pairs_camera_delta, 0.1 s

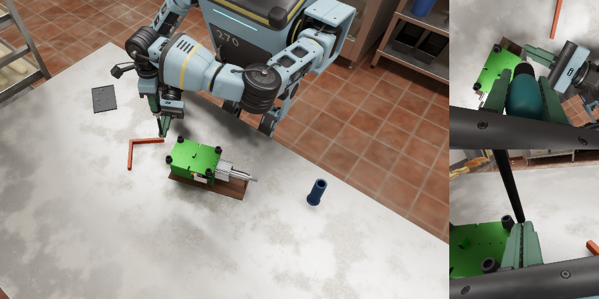R -212 -55 1165, -15 92 -36, -99 -13 7, 2. L -210 -141 1026, -3 58 81, 1 -81 59, 34. Base. Camera 1074, 2 -58 -81

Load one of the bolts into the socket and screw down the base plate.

R: position x=+0 y=+0 z=+0 rotation rx=+0.0 ry=+0.1 rz=-0.1 grip=+14 | L: position x=+0 y=-1 z=-1 rotation rx=-0.1 ry=+0.1 rz=-0.1 grip=-34
